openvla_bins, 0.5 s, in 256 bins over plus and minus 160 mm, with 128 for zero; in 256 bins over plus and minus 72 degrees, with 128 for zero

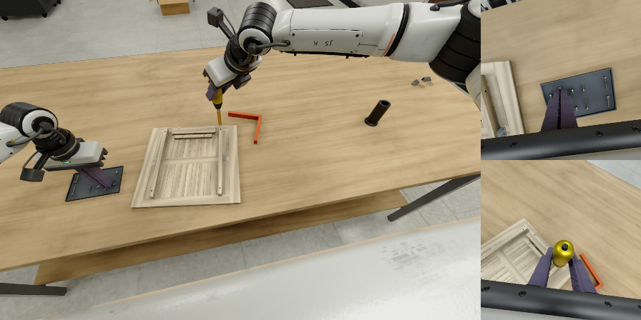R -71 -197 578, -39 11 91, 74 -55 38, 32. L -404 71 595, 0 57 82, -99 9 -6, 2. Base. Head -12 55. Camera 542, 0 -57 -82

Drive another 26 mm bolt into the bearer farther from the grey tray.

129 129 130 128 128 128 0 128 128 128 128 128 128 0 128 128 128 128 128
